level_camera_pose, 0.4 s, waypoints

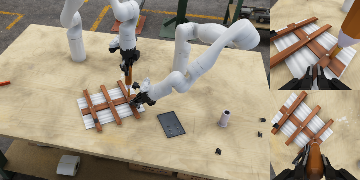R -31 794 925, 1 100 -1, 41 1 91, 30. L -6 961 863, -64 72 27, 36 -3 93, 8. Camera 1014, 0 71 70, 100 0 0
R492698481501600499541501591030 L499740466436572527536497593008

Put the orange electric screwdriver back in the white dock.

R493695482501600498541501591000 L499741466436572527535496593009
